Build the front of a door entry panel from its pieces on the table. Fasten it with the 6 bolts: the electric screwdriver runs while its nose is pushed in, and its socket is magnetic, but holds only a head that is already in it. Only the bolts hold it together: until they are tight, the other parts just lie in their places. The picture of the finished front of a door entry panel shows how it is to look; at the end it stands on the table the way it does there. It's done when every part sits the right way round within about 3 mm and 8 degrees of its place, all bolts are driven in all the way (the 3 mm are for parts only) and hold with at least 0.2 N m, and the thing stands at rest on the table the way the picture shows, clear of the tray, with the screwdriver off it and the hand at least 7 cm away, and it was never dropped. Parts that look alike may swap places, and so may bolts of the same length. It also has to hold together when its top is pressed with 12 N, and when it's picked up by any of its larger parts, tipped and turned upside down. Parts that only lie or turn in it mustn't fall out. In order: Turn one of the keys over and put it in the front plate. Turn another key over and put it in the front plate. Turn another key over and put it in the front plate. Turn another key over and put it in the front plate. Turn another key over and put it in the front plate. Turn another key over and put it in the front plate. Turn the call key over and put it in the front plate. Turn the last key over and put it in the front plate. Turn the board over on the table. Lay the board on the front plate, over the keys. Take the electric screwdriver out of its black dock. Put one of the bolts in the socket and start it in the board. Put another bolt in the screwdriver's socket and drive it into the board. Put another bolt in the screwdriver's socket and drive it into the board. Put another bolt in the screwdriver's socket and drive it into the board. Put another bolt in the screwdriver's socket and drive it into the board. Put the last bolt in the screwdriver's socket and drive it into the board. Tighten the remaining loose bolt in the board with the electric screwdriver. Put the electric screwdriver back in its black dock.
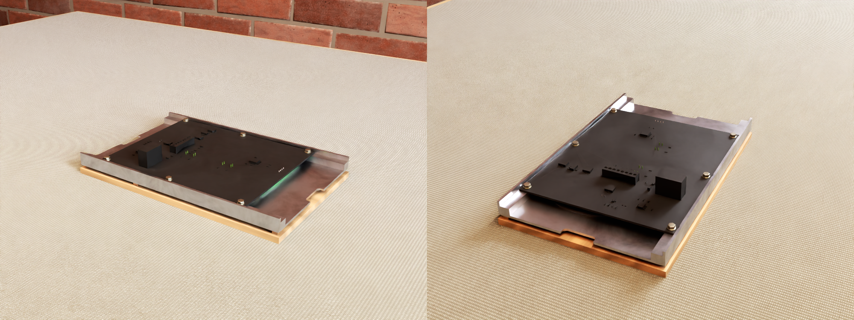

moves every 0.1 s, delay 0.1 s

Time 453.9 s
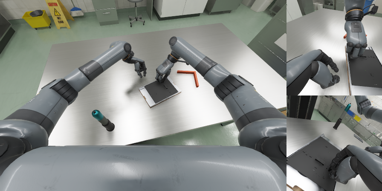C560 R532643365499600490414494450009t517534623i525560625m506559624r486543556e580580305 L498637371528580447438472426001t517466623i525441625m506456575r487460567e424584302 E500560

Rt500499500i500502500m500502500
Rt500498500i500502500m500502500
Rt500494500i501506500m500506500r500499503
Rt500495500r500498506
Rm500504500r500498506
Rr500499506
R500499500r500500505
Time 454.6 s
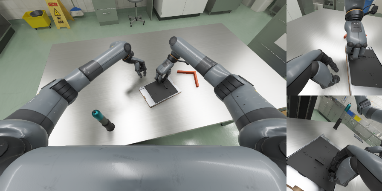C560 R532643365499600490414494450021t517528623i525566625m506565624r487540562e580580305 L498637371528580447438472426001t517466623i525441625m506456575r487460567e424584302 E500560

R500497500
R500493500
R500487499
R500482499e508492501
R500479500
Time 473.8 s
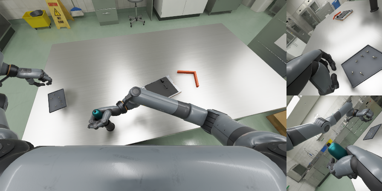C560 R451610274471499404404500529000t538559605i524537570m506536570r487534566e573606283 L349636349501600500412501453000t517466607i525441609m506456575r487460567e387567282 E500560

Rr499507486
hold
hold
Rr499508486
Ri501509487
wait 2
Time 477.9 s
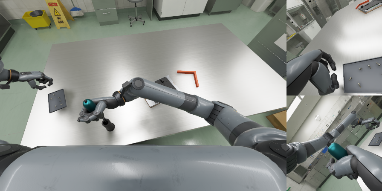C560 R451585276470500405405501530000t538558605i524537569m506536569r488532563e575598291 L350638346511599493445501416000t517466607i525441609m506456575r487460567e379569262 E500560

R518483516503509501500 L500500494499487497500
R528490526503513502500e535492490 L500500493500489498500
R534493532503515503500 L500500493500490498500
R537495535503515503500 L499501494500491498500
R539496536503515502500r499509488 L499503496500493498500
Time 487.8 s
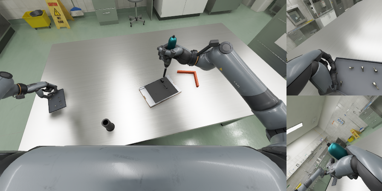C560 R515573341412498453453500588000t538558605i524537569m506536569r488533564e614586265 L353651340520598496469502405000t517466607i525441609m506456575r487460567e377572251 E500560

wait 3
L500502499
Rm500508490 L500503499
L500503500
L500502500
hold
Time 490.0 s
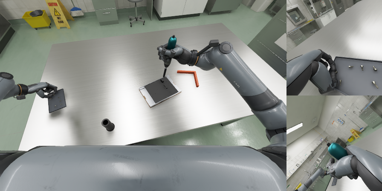C560 R515573341412498453453500588000t538558605i524537569m506536569r488533564e614586265 L353652340520598496469502405000t518460606i525446608m506456567r487460559e378573252 E500560

L500494500t500498500i500502499m500499498
L500492499i500502499r500498499
L500493499r500499500
hold
L500499500i500503499
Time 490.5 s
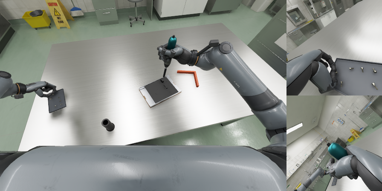C560 R515573341412498453453500588000t538558605i524537569m506536569r488533564e614586265 L353649340520598496469502405000t517459606i525447608m506455565r487458558e377571251 E500560

hold
Lt501498499m500500501
Lt501497499
hold
hold
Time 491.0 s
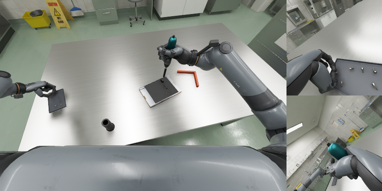C560 R515573341412498453453500588000t538558605i524537569m506536569r488533564e614586265 L353649340520598496469502405000t517459607i524447608m506455566r487458558e377571251 E500560

Li500503498
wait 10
Rm500508489
hold
hold
hold
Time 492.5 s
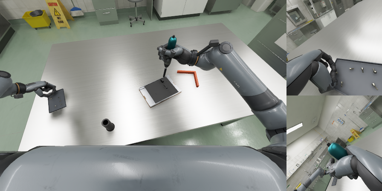C560 R515573341412498453453500588000t538558605i524537569m506536569r488533564e614586265 L353649340520598496469502405000t517459607i524447609m506455566r487458558e377571251 E500560

hold
hold
Rm500508490
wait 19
R499499499500499499500 L501496500
R496499498500498499500 L504490499
R494499497500497499500 L509487498500499500500
R493499495501497499500 L514486497499498500500
R492499495501497499500 L519487497496497499500
R492498495 L522489497493495497500e495479495
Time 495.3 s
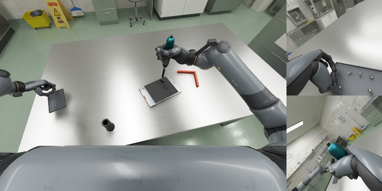C560 R512573340414499450450500586000t538558605i524537569m506536569r488533564e613586267 L357644340520598495471501404000t517459607i524447609m506455566r487458558e374565245 E500560

R492499495500498500500 L524491497491493496500
R491500494500498500500 L526491497490492496500
R489499494500498499500 L528492497491491496500
R489498493501498499500 L529492497491491495500
R488499493501497499500 L531493497491491494500
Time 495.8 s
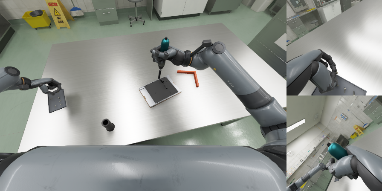C560 R507573337416499446446500584000t538558605i524537569m506536569r488533564e611587269 L372639338528594482484486402000t517459607i524447609m506455566r487458558e373554244 E500560

R487500493 L532493498491491494500
R487499493501498499500 L534493498492490493500
R487499492500498499500m500508491 L536493497492490492500
R487499492500498500500 L539492496493490492500
R486499492501498500500 L541491496493489491500
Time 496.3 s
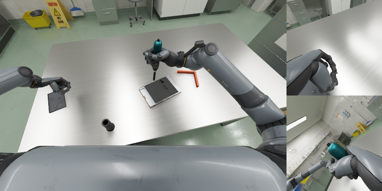C560 R500573333418499442442501582000t538558605i524537569m506536569r488533564e609588272 L391635336544586474499471404000t517459607i524447609m506455566r487458558e372548244 E500560

R486499493501498499500 L542493495493489490500
R486499493500498499500e498497507 L542493495494489489500e500490501
R487499492 L542494496495490489500
R487499492501498499500 L541495497496491489500
R487499493m500508490 L540496496497492488500
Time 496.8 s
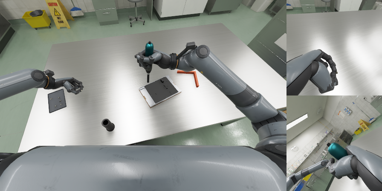C560 R493573328420499439439500580000t538558605i524537569m506536569r488533564e607588275 L415631334564573475511459409000t517459607i524447609m506455566r487458558e373545245 E500560

R487499494501499500500 L537496496498492488500
R488499494500498500500 L536496496498492488500
R489499495 L537496496498493488500
R489499495500499499500 L536496496499494488500
R489498495501499499500 L535496496499495488500
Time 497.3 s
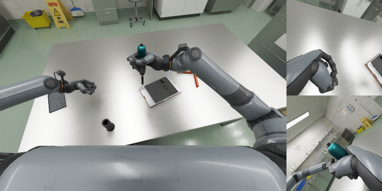C560 R485573325423499437437500577000t538558605i524537569m506536569r488533564e605589278 L438628332583554484514452413000t517459607i524447609m506455566r487458558e372548244 E500560

R490499495e498498507 L533497495499495487500
R491499495501499500500 L532497496500495487500
R492499495500499500500 L531497497500496487500
R493499496500499499500 L530496497500496487500
R493499496 L529497497500497487500
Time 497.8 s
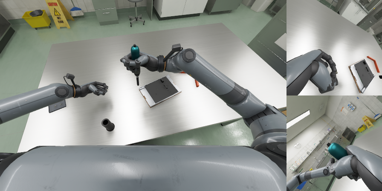C560 R481572323424499435435500576000t538558605i524537569m506536569r488533564e603588281 L454625331593534490510449415000t517459607i524447609m506455566r487458558e373557244 E500560

R493499496501499500500 L529497497501497487500
R494500497e498498504 L528497498501497487500
R495500497500499499500 L527497498500498487500t502497499
R495499497 L526497498500499487500
R494500497 L525498498501499487500
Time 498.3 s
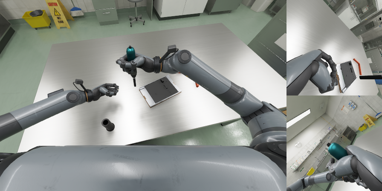C560 R477572321425499434434501575000t538558605i524537569m506536569r488533564e602588283 L471623330600508495500448415000t518459607i524447609m506455566r487458558e377573242 E500560

R494499498501499500500 L524498498501500487500
R495499498 L522498498500500487500
R496500498 L518498499500500488500
R496500498 L515499499501501489500
R496499498 L512499500501501491500
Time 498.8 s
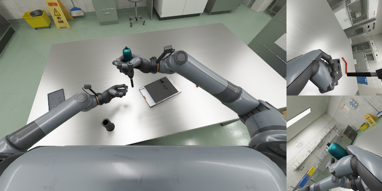C560 R475573320426499433433500574000t538558605i524537569m506536569r488533564e600588284 L481621329599487495489450414000t518459607i524447609m506455566r487458558e388593236 E500560

R496499498500499500500 L508498500500500493500
R496499498 L506497500500500495500
R497500498 L506497500
R498500499 L504497500500500499500
hold
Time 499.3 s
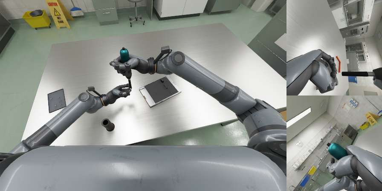C560 R473573319426498432432500574000t538558605i524537569m506536569r488533564e599589285 L485619330597477494483452414000t518459607i524447609m506455566r487458558e392598235 E500560

hold
R500499499501499499500
hold
hold
hold
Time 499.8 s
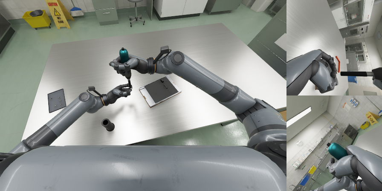C560 R472573319427498432432500573000t538558605i524537569m506536569r488533564e599589285 L486619330597477494483452414000t518459607i524447609m506455566r487458558e392598235 E500560

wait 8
Rm500508489 L500498499500501499500
L498496498499502497500
L498494498498502496500
L499494499
L500495499
L500496499
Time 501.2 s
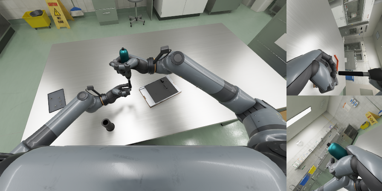C560 R472573319427498432432500573000t538558605i524537569m506536569r488533564e599589285 L485617329596473492479451415000t518459607i524447609m506455566r487458558e392598234 E500560

Rm500508490
hold
hold
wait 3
L501499500
hold
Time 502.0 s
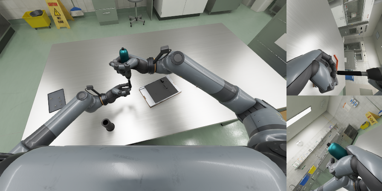C560 R472573319427499432432500573000t538558605i524537569m506536569r488533564e599589285 L485616329596473492479451415000t518459607i524447609m506455566r487458558e392598234 E500560

L502499500500500501500e496496504
Rr499509490 L502499500500499502500
L501499500500499505500
L500499499500500508500
L499499499500500510500
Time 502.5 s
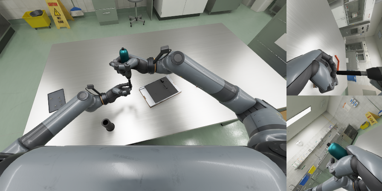C560 R473573319427499432432500573000t538558605i524537569m506536569r488533564e599588285 L486616329598480493483450415000t518459607i524447609m506455566r487458558e387593238 E500560

L499499500501500509500
L499499500501500505500
L500500499500500502500
hold
hold
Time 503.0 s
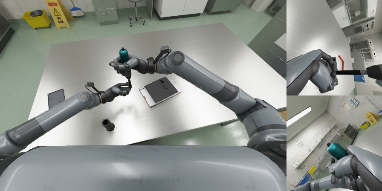C560 R472573319427499432432500573000t538558605i524537569m506536569r488533564e599588285 L485616329599488493488449415000t518459607i524447609m506455566r487458558e383585242 E500560

L500500500
hold
L500499500500498501500
L500498499500497502500
hold
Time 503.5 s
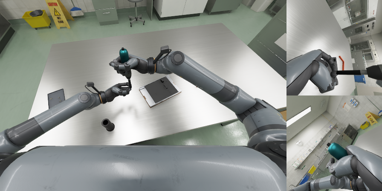C560 R472573319427499432432500573000t538558605i524537569m506536569r488533564e599588285 L485616329599490495491449415000t518459607i524447609m506455566r487458558e381582244 E500560

L500500499
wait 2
L500500500
Lt501498499
Li500503499r500500501
Lt501499499i500502499m500500501
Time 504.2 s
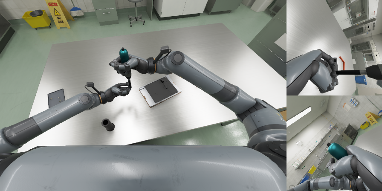C560 R472573319427499432432500573000t538558605i524537569m506536569r488533564e599589285 L485616329599490495491449415000t518459607i524447609m506455566r487458558e381582244 E500560

L500502499m500501502r500501502
L500504499r500501502
Rm500508491 L500507500t500499499i500501499m500500502r500501502
L501508500m500500502r500500502
L500508500t499500500m500500502
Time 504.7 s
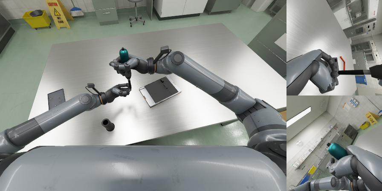C560 R472573319427498432432500573000t538558605i524537570m506536569r488533564e599589285 L485619329599490495491449415000t518459607i524448608m506456569r487459562e382584243 E500560

L500506500m500500502r500500501
L500499500r500500501
Rm500508490r499509489
L500499499
hold
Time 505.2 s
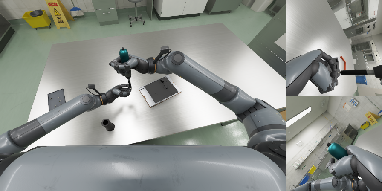C560 R472573319427498432432500573000t538558605i524537569m506536569r488533564e599589285 L485620329599490495491449415000t518459607i524448608m506456571r487459563e383585242 E500560

hold
hold
hold
hold
hold
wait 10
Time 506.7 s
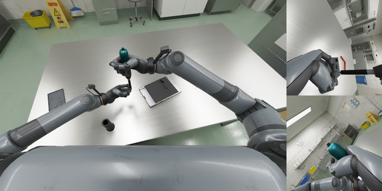C560 R472573319427498432432500573000t538558605i524537569m506536569r488533564e599589285 L485620329599490495491449415000t518459607i524448608m506456571r487459563e383585242 E500560

hold
hold
hold
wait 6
Rm500508489
hold
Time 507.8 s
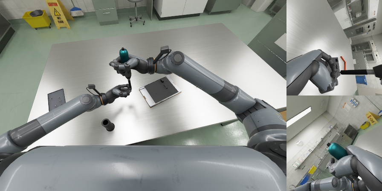C560 R472573319427498432432500573000t538558605i524537569m506536569r488533564e599589285 L485620329599490495491449415000t518459607i524448608m506456571r487459563e383585242 E500560

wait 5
Rm500508490
hold
hold
hold
hold
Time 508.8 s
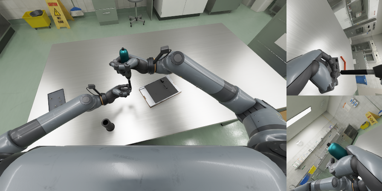C560 R472573319427498432432500573000t538558605i524537569m506536569r488533564e599589285 L485620329599490495491449415000t518459607i524448608m506456571r487459563e383585242 E500560

hold
hold
hold
hold
hold
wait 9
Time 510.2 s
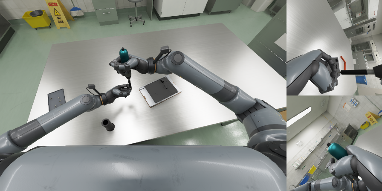C560 R472573319427498432432500573000t538558605i524537569m506536569r488533564e599589285 L485620329599490495491449415000t518459607i524448608m506456571r487459563e383585242 E500560

hold
hold
hold
hold
hold
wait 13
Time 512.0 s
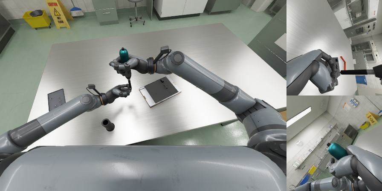C560 R472573319427498432432500573000t538558605i524537569m506536569r488533564e599589285 L485620329599490495491449415000t518459607i524448608m506456571r487459563e383585242 E500560

hold
hold
hold
hold
Rm500508491
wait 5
Rm500508490
hold
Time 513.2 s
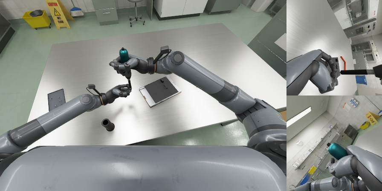C560 R472573319427498432432500573000t538558605i524537569m506536569r488533564e599589285 L485620329599490495491449415000t518459607i524448608m506456571r487459563e383585242 E500560

hold
hold
hold
hold
hold
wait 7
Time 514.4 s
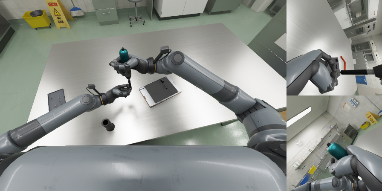C560 R472573319427498432432500573000t538558605i524537569m506536569r488533564e599589285 L485620329599490495491449415000t518459607i524448608m506456571r487459563e383585242 E500560

hold
hold
hold
hold
hold
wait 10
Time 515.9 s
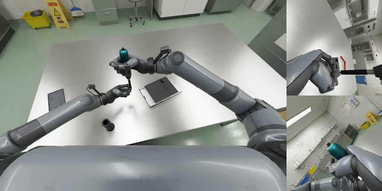C560 R472573319427498432432500573000t538558605i524537569m506536569r488533564e599589285 L485620329599490495491449415000t518459607i524448608m506456571r487459563e383585242 E500560

hold
hold
hold
hold
Rm500508489
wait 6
Rm500508490
hold
hold
hold
hold
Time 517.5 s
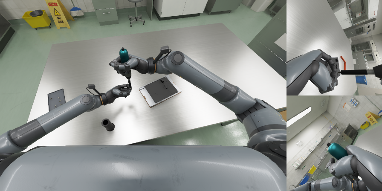C560 R472573319427498432432500573000t538558605i524537569m506536569r488533564e599589285 L485620329599490495491449415000t518459607i524448608m506456571r487459563e383585242 E500560

hold
hold
hold
hold
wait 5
L500501500
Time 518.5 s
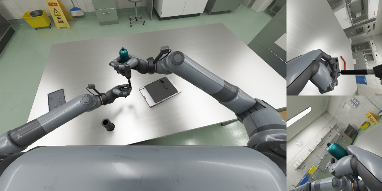C560 R472573319427498432432500573000t538558605i524537569m506536569r488533564e599589285 L485620329599490495491449415000t518459607i524448608m506456571r487459563e383585242 E500560

L500503500t500502501i500498501m500500502r500501502
R502500500500501500500 L498505500t500505501i501495501m500500504r500501503
R506501500500504502500 L493506500t500507501i501494501m500500504r500501504
R512505500499508505500i501509486 L491506501502501501500
R519513499498510507500 L496506503507503503500r500500501
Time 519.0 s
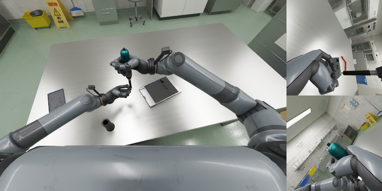C560 R474573319424496435435499576000t538558605i524537569m506536569r488533564e601591281 L483622329599490495491449414000t518465608i525443609m506456574r487460566e385588239 E500560

R526520499498511508500r499509490 L506508506513505506500
R530523498498511507500 L517509508519508509500
R531523497499509506500 L524509510523510510500
R532521497499506505500i501509487 L527509510524511511500
R534519498500504504500 L528509511525511512500
